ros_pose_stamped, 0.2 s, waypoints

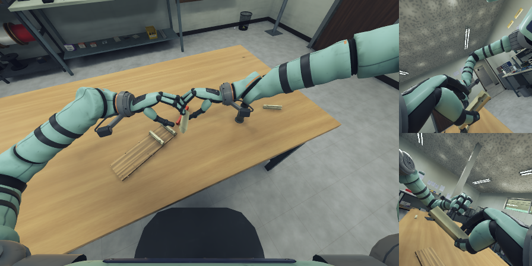R 426 40 269, -31 65 -69, 24 76 61, 15, tips 12 25 105, 17 52 105, 3 53 105. L 388 65 295, -15 -76 -64, -27 65 -71, 37, tips 13 -14 105, 18 -64 105, 4 -64 105. Base. Head 0 48. Camera 143 1 584, 56 0 -83, 0 -100 0
right_pose: {position: {x: 0.4260, y: 0.0396, z: 0.2686}, orientation: {x: -0.061, y: -0.917, z: -0.344, w: 0.191}}
right_gripper: {position: 0.0147}
right_thumb: {thumb_x: 0.0123, thumb_y: 0.0252, thumb_z: 0.1046}
right_index: {index_x: 0.0174, index_y: 0.0523, index_z: 0.1053}
right_middle: {middle_x: 0.0030, middle_y: 0.0528, middle_z: 0.1050}
left_pose: {position: {x: 0.3880, y: 0.0647, z: 0.2948}, orientation: {x: 0.094, y: -0.900, z: 0.407, w: 0.127}}
left_gripper: {position: 0.0374}
left_thumb: {thumb_x: 0.0125, thumb_y: -0.0143, thumb_z: 0.1045}
left_index: {index_x: 0.0175, index_y: -0.0644, index_z: 0.1053}
left_middle: {middle_x: 0.0036, middle_y: -0.0642, middle_z: 0.1049}
base: {forward: 0.0000, left: 0.0000, turn_left: 0.000}
head: {pan: 0.001, tilt: 0.838}

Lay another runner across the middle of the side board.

right_pose: {position: {x: 0.4261, y: 0.0395, z: 0.2686}, orientation: {x: -0.061, y: -0.917, z: -0.344, w: 0.191}}
right_gripper: {position: 0.0001}
right_thumb: {thumb_x: 0.0138, thumb_y: 0.0358, thumb_z: 0.1019}
right_index: {index_x: 0.0175, index_y: 0.0461, index_z: 0.1035}
right_middle: {middle_x: 0.0035, middle_y: 0.0496, middle_z: 0.1042}
left_pose: {position: {x: 0.3862, y: 0.0563, z: 0.2863}, orientation: {x: 0.089, y: -0.901, z: 0.407, w: 0.125}}
left_gripper: {position: 0.0373}
left_thumb: {thumb_x: 0.0127, thumb_y: -0.0148, thumb_z: 0.1045}
left_index: {index_x: 0.0174, index_y: -0.0637, index_z: 0.1053}
left_middle: {middle_x: 0.0036, middle_y: -0.0643, middle_z: 0.1048}
head: {pan: 0.002, tilt: 0.838}
